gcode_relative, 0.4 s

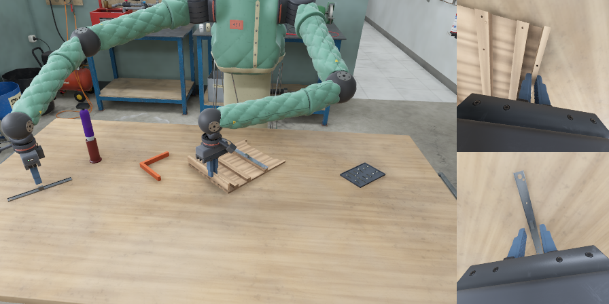R 902 -688 50, -1 -1 -100, -74 -67 1, 28. L 796 -78 45, 0 0 -100, 73 -68 0, 8. Base. Camera 1798 80 760, -85 -9 -53, -10 99 0

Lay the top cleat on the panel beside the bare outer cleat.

T2 G91 G1 X-0.1 Y0.2 Z-3.7 A0.0 B0.0 C0.0 S0.2
